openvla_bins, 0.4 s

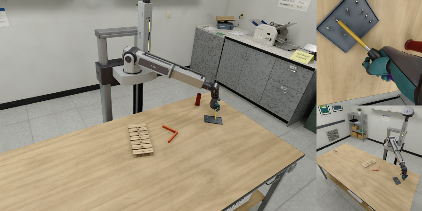R 532 29 1872, 74 50 44, -67 52 53, 0, tips 36 65 101, 19 31 73, 5 29 74, -8 26 68, -20 28 68. Base. Camera 1815, 6 -83 -55

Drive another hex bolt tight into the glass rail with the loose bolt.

128 130 129 127 127 128 0 128 127 129 128 129 128 128 128 128 128 128 128 128 128 128 128 128 128
